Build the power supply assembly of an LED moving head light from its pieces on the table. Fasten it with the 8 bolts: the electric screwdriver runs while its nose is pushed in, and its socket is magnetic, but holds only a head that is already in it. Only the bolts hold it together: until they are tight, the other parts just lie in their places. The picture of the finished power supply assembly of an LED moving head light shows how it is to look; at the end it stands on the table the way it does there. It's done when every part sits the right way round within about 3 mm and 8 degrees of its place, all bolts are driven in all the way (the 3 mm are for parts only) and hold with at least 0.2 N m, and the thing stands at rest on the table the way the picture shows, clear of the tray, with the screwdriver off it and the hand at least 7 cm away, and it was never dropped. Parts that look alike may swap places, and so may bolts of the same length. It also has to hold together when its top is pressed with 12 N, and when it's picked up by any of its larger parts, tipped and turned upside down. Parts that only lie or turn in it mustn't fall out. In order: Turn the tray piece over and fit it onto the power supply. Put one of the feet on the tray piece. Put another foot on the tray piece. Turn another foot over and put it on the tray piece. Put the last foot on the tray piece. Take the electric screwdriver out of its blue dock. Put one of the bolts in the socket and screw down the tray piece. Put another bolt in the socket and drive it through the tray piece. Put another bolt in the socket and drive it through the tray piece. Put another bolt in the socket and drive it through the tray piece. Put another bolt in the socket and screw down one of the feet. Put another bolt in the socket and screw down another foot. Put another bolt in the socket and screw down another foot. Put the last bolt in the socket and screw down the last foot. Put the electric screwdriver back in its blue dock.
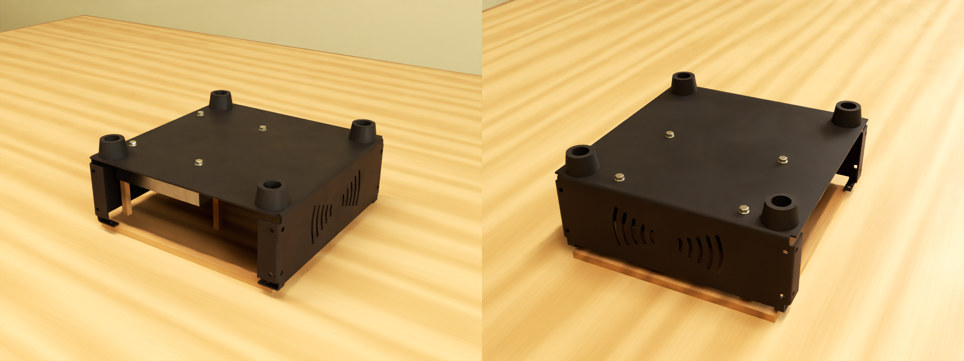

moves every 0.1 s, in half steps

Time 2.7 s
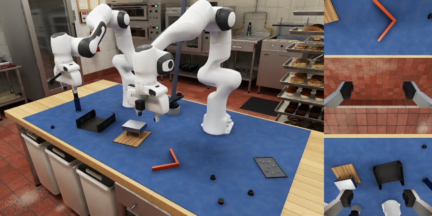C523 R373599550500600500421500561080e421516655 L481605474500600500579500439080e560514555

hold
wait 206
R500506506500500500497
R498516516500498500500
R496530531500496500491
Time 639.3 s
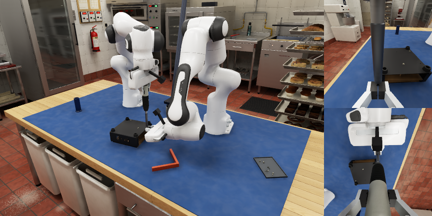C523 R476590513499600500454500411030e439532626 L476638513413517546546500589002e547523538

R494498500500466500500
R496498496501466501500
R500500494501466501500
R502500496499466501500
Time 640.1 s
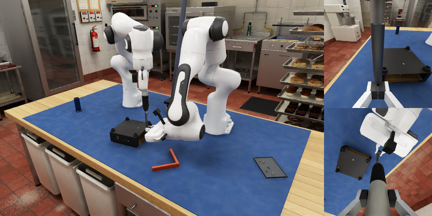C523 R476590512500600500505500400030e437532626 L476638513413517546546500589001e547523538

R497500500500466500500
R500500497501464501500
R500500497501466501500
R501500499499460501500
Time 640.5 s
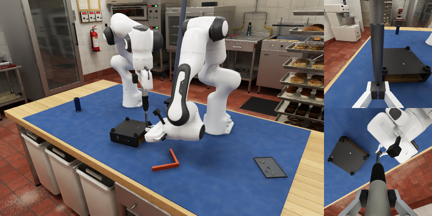C523 R476590512499600501532501405030e437533625 L476638513413517546546500589002e547523538

R500500500499444501500
R500500500500430500500
R500502500500426500500
R500500500500438500500
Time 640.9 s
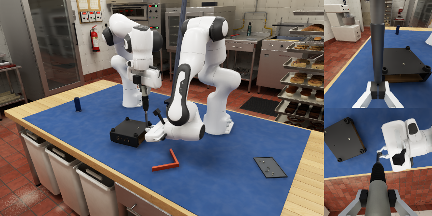C523 R476590512499600500574501433030e435533625 L476638512413517546546500589001e547523538

R499500499500468500500
R500500500500492500500
hold
R500500500
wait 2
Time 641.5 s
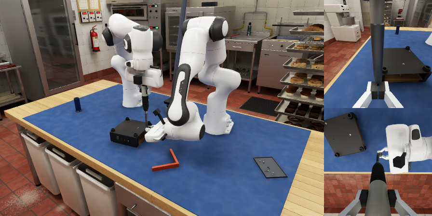C523 R476590512500600500579501439030e434534625 L476638513413517546546500589001e547523538

hold
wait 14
L500500500500500500515
L500500500500500500512
hold
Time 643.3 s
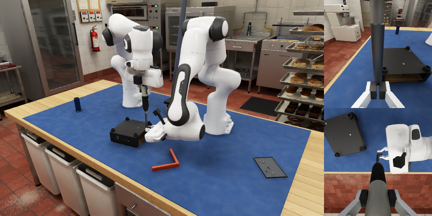C523 R476591512500600501579501439030e434534625 L476639512413517546546500589011e547524538

hold
hold
hold
hold
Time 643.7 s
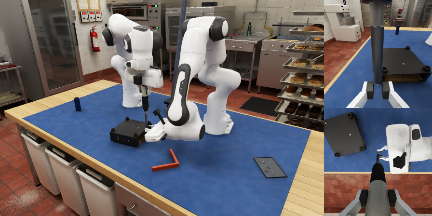C523 R476591512499600500579501439030e434534625 L476638512413517546546500589013e547523538

R499486501
R500474506
R497476525 L513500493e499500501
R492494549 L530500485
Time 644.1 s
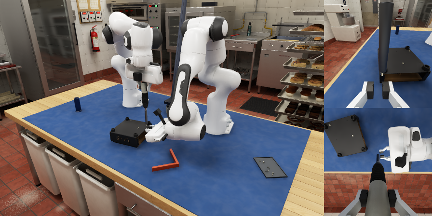C523 R475587516499600500579500439030e434532627 L478638512413517546546500589013e547524538

R488510572 L550502474497500497500
R488520589 L567504466493502496500
R486524593 L583506465486502491500
R484524593 L594510468478504485500
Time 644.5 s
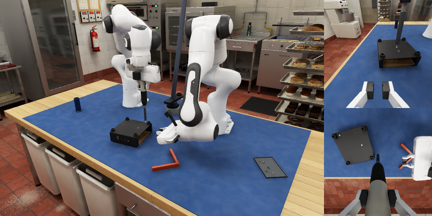C523 R473592534500600500579500439030e434520644 L493640505414524545547504588013e552522537

R485524594 L598514470472506482500
R485524594 L600516471472506482503
R488524594 L598518470472506480500
R491522595 L597518468472508480500
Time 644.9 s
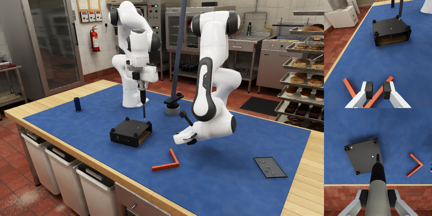C523 R470598554500600500579500439030e440513663 L514643499420544541552515584016e560518540

R490524582 L597518468472510480495
R489530563 L600520471472510480500
R491532537 L600520471472510480500
R495530515500500500500 L598520470474510478500
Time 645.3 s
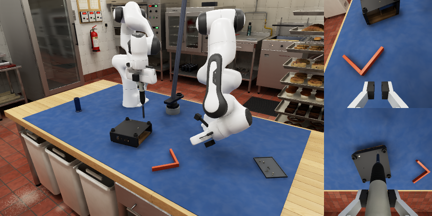C523 R468604565500600500579500439030e446511676 L535647493431562536561523576011e566516542

R498518504 L598520467474512478500
L600520468474512478500
R501498499 L601518470475512477500
L600516468475512477503
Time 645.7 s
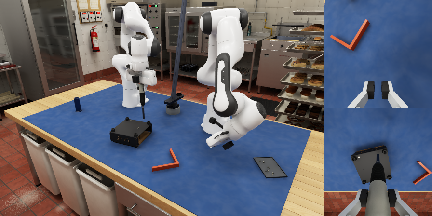C523 R468606565500600500579500439030e445511675 L556651487444578529571526566011e570516543

L597516468477514475500
L598516467477514475500
L600516466478516477496
L600516466478516477500
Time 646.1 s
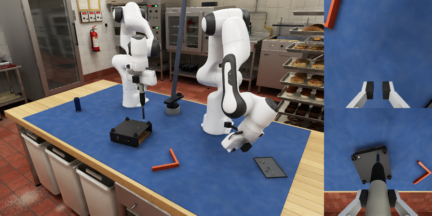C523 R468606565500600500579500439030e445511675 L577654480460590521581524553014e572516541

L600518468479516475500e491510479
L601518467481516474505
L603518466481516474500
L603516466481516474500
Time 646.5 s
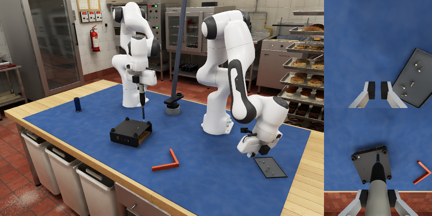C523 R468606565500600500579500439030e445511675 L599658474478597511590515540009e571519535

L601516470482516473500
L598516473482516473500
L584524478485514476500
L564530480488510481500
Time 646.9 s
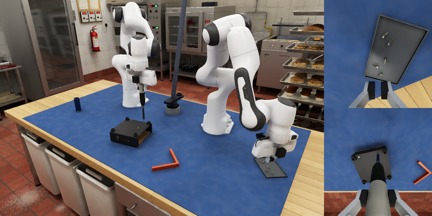C523 R468606565500600500579500439030e445511675 L618662469496600502596503529009e571524527

L538534488493506487500
L517532495
L501522499
L499510499
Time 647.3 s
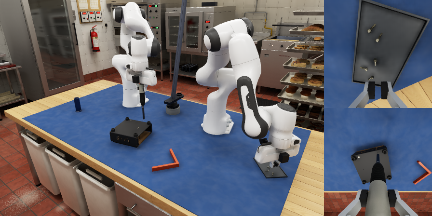C523 R468606565500600500579500439030e445511675 L621667468500600500596500527009e571528520

hold
hold
hold
hold
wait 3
